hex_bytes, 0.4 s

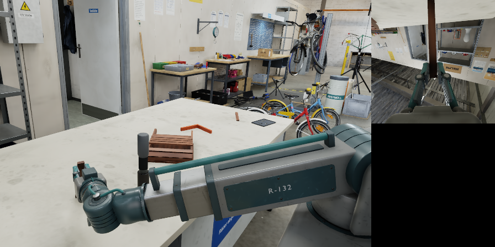R -283 387 701, -52 4 85, -85 0 -52, 18. Base. Camera 540, 1 31 95, 100 -4 0

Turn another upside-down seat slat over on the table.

9068056D6807BA2812D40800800800
